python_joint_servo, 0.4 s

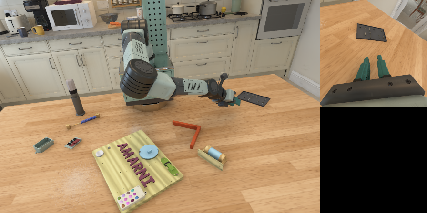R joints 7 98 60 120 38 -17 2, 185 406 53, -27 76 -59, 69 58 43, 24. Camera 945 -31 575, -84 8 -54, 13 99 -7
arm.servo_j([0.117, 1.702, 1.052, 2.093, 0.670, -0.298, 0.030])
arm.gripper.move(0.024)

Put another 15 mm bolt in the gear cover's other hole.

arm.servo_j([-0.090, 1.799, 1.109, 1.935, 0.867, -0.206, 0.197])
